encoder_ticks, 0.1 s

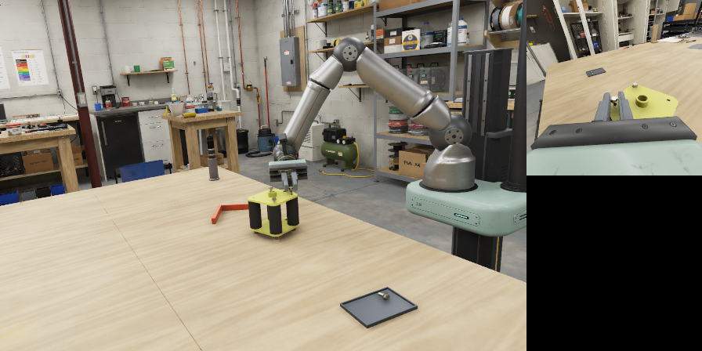R joints 43 43 4 107 73 82 30, 529 -138 127, 49 85 -22, 87 -50 0, 13. Torso joints 429. Base. Camera 1106 738 426, -48 -85 -24, -86 50 -7
2542,2542,2088,3262,2876,2984,2394,13,429,0,0,2048

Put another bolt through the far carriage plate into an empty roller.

2542,2543,2088,3262,2876,2984,2393,0,429,0,0,2048
